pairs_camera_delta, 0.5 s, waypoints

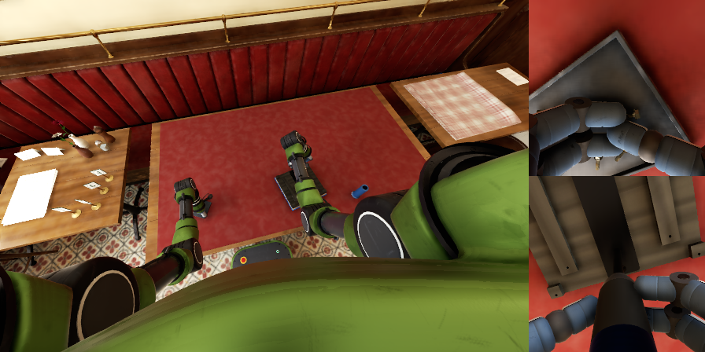R 186 -61 969, 0 46 89, -97 20 -11, 19, tips 0 -18 127, 12 20 130, -12 16 129. L -351 189 996, -13 36 92, 55 80 -24, 0, tips 0 2 127, 12 -3 129, -12 -1 129. Base. Camera 1738, 0 -45 -89

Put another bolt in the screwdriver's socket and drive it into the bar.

R: position x=+0 y=+7 z=+9 rotation rx=+0.0 ry=-0.1 rz=+0.1 grip=-15 thumb thumb_x=+0 thumb_y=+17 thumb_z=-11 index index_x=+0 index_y=-16 index_z=-8 middle middle_x=+0 middle_y=-12 middle_z=-6 | L: position x=+0 y=-12 z=-22 rotation rx=-0.1 ry=+0.0 rz=+0.0 thumb thumb_x=+0 thumb_y=-6 thumb_z=-4 index index_x=+0 index_y=+5 index_z=-3 middle middle_x=+0 middle_y=+4 middle_z=-3 | base forward=+0 left=+0 turn_left=+0.0
